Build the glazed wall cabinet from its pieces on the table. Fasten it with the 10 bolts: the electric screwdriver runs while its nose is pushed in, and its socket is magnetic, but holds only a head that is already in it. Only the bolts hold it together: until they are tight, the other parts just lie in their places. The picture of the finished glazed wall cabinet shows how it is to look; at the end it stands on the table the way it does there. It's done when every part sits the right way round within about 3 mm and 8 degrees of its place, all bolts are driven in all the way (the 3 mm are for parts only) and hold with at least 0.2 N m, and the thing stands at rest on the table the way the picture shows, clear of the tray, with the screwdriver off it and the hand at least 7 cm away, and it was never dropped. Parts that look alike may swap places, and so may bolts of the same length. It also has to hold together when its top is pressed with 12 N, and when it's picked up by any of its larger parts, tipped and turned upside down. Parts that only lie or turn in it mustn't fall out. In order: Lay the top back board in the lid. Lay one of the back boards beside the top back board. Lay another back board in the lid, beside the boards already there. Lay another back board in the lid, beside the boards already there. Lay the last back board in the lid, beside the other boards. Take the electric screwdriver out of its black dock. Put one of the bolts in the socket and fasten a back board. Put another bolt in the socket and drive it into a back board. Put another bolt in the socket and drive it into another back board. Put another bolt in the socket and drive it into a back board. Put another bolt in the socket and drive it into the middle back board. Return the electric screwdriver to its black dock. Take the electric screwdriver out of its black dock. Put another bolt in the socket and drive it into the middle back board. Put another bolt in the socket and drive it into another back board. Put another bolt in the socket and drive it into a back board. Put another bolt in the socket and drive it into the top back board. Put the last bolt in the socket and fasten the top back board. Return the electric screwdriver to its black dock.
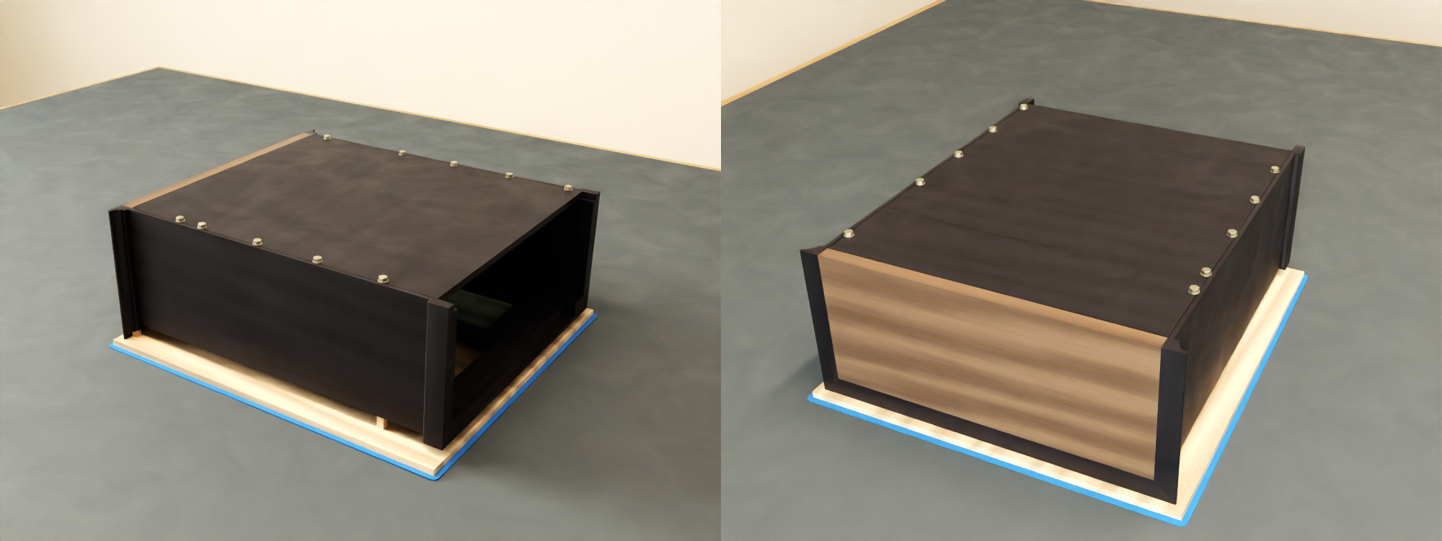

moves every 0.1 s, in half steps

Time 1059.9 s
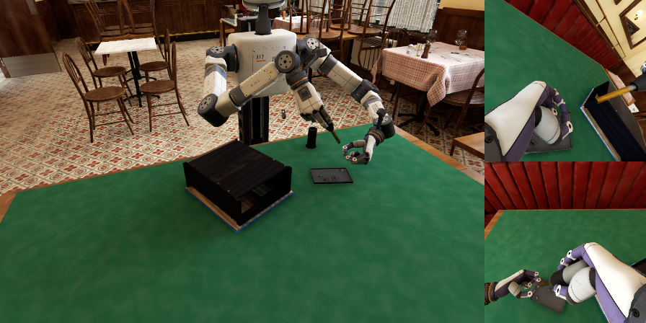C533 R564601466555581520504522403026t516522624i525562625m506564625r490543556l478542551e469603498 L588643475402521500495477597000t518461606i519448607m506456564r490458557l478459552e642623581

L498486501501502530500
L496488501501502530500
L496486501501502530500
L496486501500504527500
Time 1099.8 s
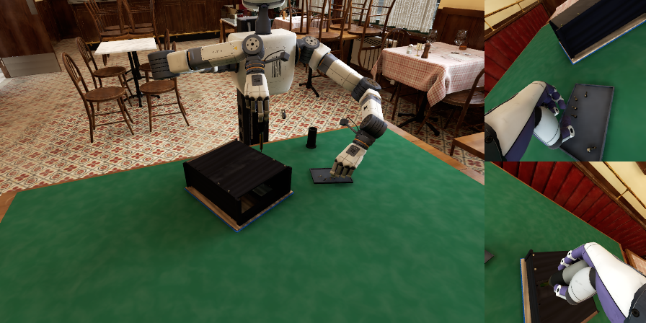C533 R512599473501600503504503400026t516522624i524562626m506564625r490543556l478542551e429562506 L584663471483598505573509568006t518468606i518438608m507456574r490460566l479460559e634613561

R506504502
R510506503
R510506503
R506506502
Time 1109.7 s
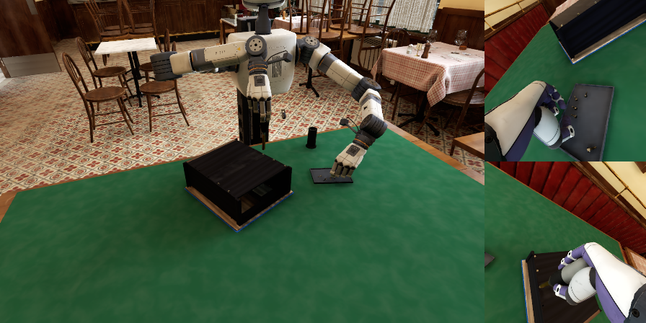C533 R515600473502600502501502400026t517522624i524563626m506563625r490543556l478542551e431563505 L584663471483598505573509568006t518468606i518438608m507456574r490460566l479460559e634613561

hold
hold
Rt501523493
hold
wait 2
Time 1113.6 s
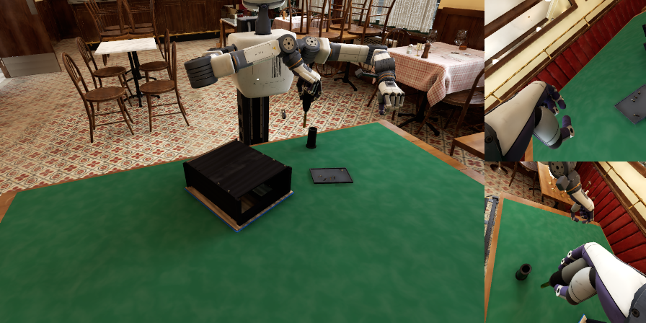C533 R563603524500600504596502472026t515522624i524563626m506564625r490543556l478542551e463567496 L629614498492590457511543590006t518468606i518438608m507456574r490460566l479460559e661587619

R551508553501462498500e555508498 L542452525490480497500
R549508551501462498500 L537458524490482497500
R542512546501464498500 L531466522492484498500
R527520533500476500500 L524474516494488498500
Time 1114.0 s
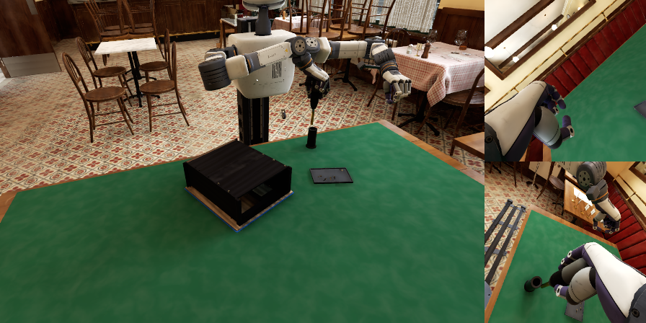C533 R572605534499600504600501498026t515522624i524563626m506564625r490543556l478542551e475569495 L637605503500587451500549587006t518468606i518438608m507456574r490460566l479460559e661582627

R514526517500488500500 L517482512496492499500
R505518506
R502506501
hold
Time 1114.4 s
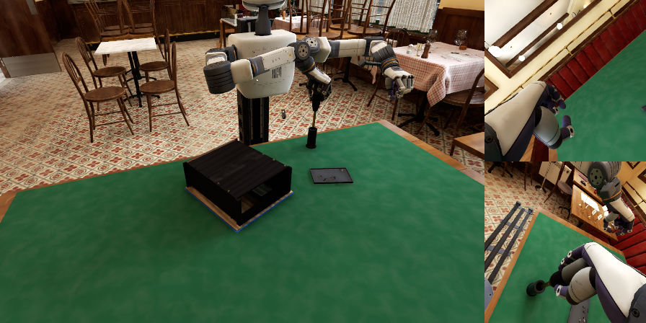C533 R574609536499600504600501504026t515522624i524563626m506564625r490543556l478542551e477572495 L640603504502586450497550586006t518468606i518438608m507456574r490460566l479460559e660581629

hold
hold
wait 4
Rt503523493
hold
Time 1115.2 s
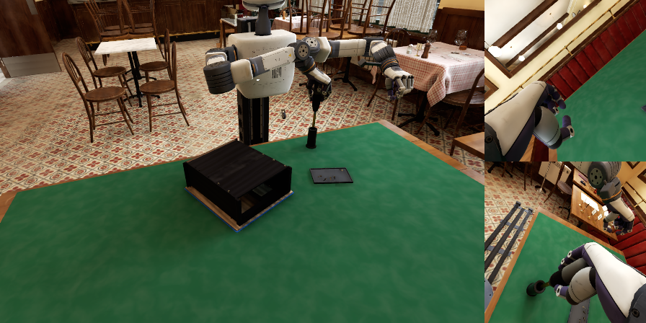C533 R574609536499600504600501504026t515522624i524563626m506564625r490543556l478542551e477572495 L640603504502586450497550586006t518468606i518438608m507456574r490460566l479460559e660581629

hold
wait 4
Rt502523494
R498500501
R497508503502500499500
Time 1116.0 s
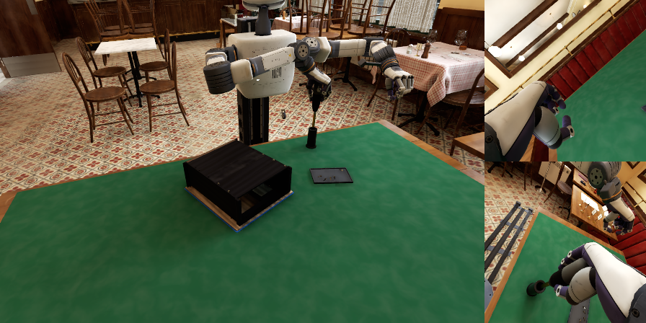C533 R574610536499600504600501504026t515522624i524563626m506564625r490543556l478542551e477572495 L640603504502586450497550586006t518468606i518438608m507456574r490460566l479460559e660581629

R496518505i498487495
R499526504
R502528501
R502534501
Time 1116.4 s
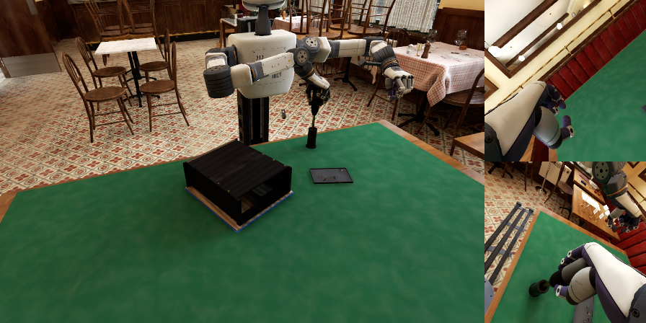C533 R574615537499600505600500504026t515522624i524562626m507563625r490543556l478542551e477575495 L640603504502586450497550586006t518468606i518438608m507456574r490460566l479460559e660581629

R499542502
R499552502
R502556501e500528500
R501550502 Le500494500
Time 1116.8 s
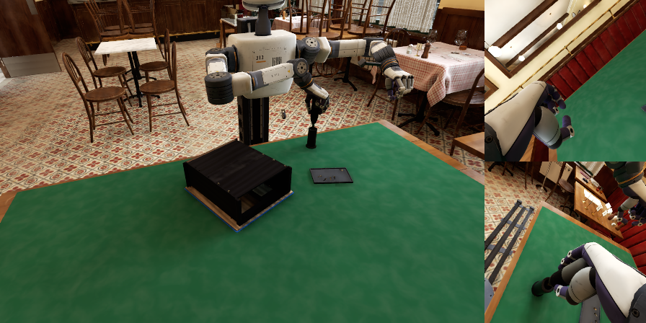C533 R574624537499600506600501504026t515522624i524562626m507563625r490543556l478542551e477581495 L640603504502586450497550586006t518468606i518438608m507456574r490460566l479460559e660581629

R501538504
R499518504
hold
hold
hold
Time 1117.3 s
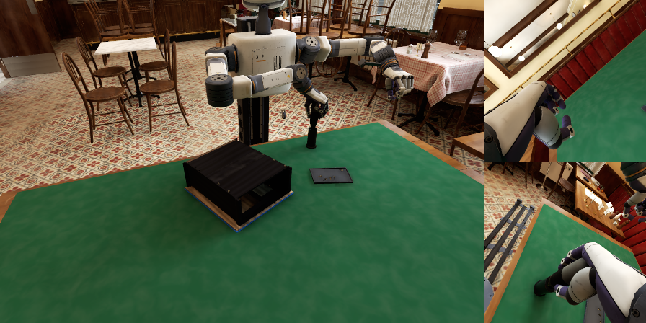C533 R574630537499600505600500504026t515522624i524562626m507563625r490543556l478542551e477583495 L640603504502586450497550586006t518468606i518438608m507456574r490460566l479460559e660580629

hold
R500498500t503524494
hold
hold
hold
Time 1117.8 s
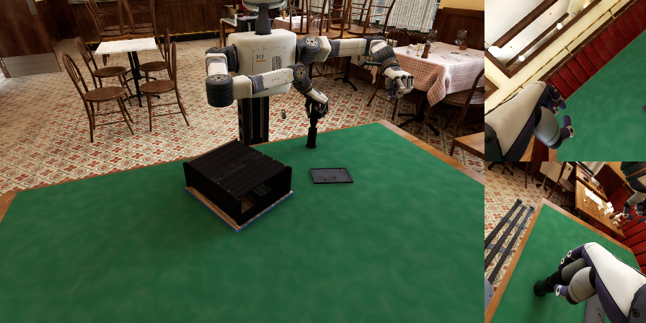C533 R574630537499600505600500504026t516522624i524563626m507564625r490543556l478542551e477583495 L640603504502586450497550586006t518468606i518438608m507456574r490460566l479460559e660580629

R500502500
R501506498
R501508498
R499508498
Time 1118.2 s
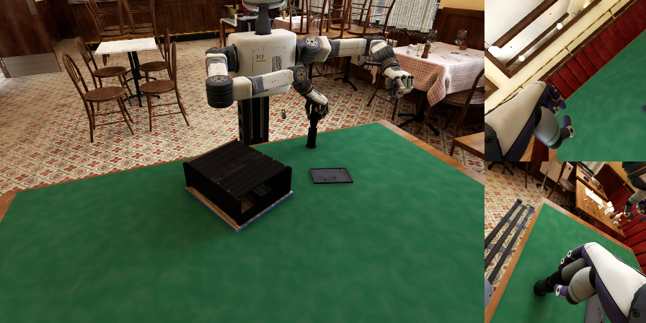C533 R574631537499600506600500504026t516522624i524563626m507564625r490543556l478542551e477584495 L640603504502586450497550586006t518468606i518438608m507456574r490460566l479460559e660580629

R499510498
R500498500
hold
Rt502523493
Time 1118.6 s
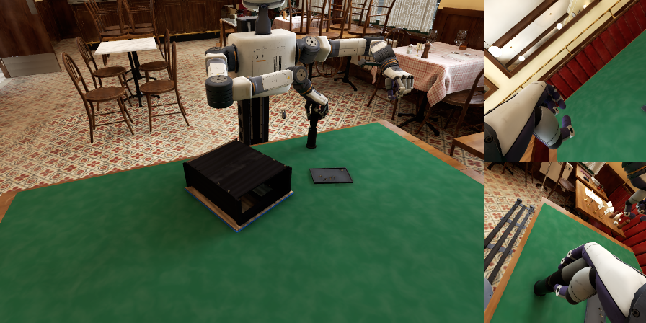C533 R574631537499600506600500504026t516522624i524563626m507563625r490543556l478542551e476584495 L640603504502586450497550586006t518468606i518438608m507456574r490460566l479460559e660580629

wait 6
R500500500t501518496i498490497m499492497
Rt500506499i499497499m500497499
Rt500499500i500501500m500501500
Rt500497500i500503500m501503500
Rt500495500i500505500m500505500
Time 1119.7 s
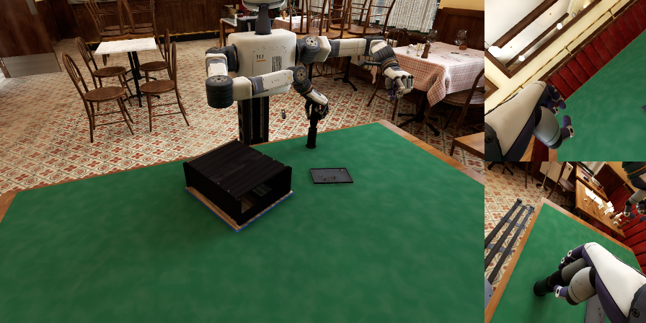C533 R575631537500600505600500504031t516520624i524565626m506565625r490543556l478542551e477584495 L640603504502586450497550586006t518468606i518438608m507456574r490460566l479460559e660580629

Rt500492500i500514500m500513500r500498503l500498504
Rt500492500i500511500m500510500r500499503l500499503
Rr500498506l501498506
Rt499499500i499501500m500501500r500499503l501499502
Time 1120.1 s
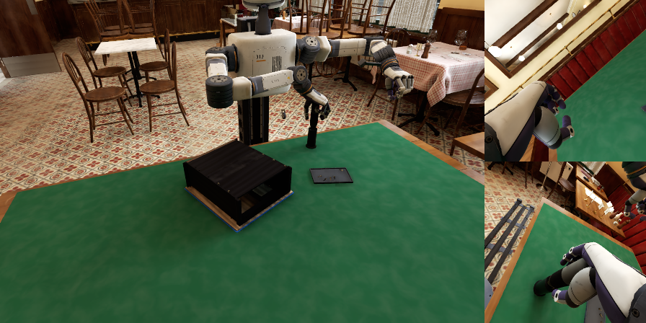C533 R574631537499600505600500504049t515512624i524576626m507576625r490542559l478541553e476584495 L640603504502586450497550586006t518468606i518438608m507456574r490460566l479460559e660580629

Rt500502500l500500502
R500498500r500500502l500500502
R498486499t500502500
R499474498r500500502
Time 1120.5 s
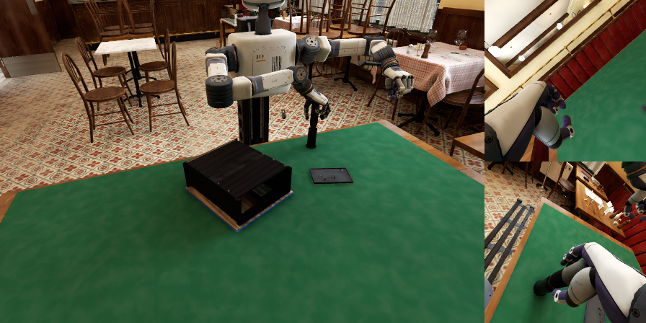C533 R574630537499600505600500504049t515513624i524577626m507576625r490541563l478540557e476584495 L640603504502586450497550586006t518468606i518438608m507456574r490460566l479460559e660580629

R499470498t500503500r500500502l500500502
R498474499t500504500r500500502
R500482500
R500492500r500499501
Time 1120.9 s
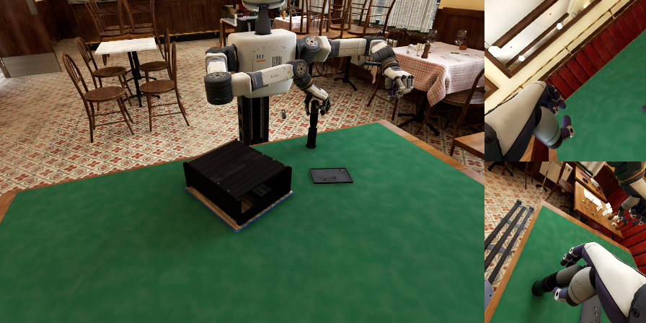C533 R574625537499600505600500504045t515517624i524577626m507576625r490541565l478540559e476581495 L640603504502586450497550586006t518468606i518438608m507456574r490460566l479460559e660580629

hold
Rl501499500
hold
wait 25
R499512502495500496500
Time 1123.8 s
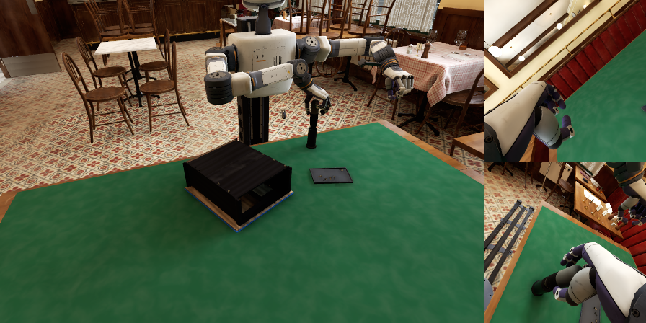C533 R574625537499600505600500504045t515517624i524577626m507576625r490540566l479539559e476581495 L640603504502586450497550586006t518468606i518438608m507456574r490460566l479460559e660580629

R496528505488500490500
R494538506487500488500
R497536503492500491500
R499526502
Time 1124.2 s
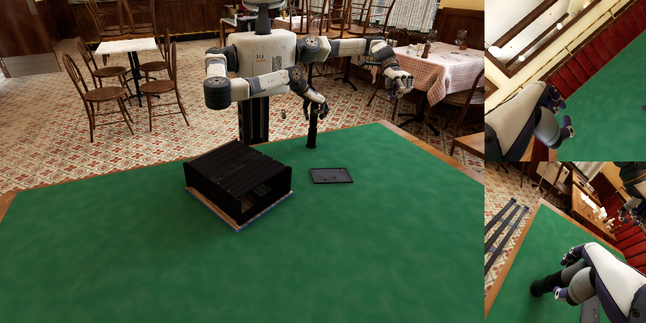C533 R574632537506600498600494504045t515517624i524577626m507576625r490540566l479539559e475585495 L640603504502586450497550586006t518468606i518438608m507456574r490460566l479460559e660580629

hold
hold
R500500500
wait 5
R500502500
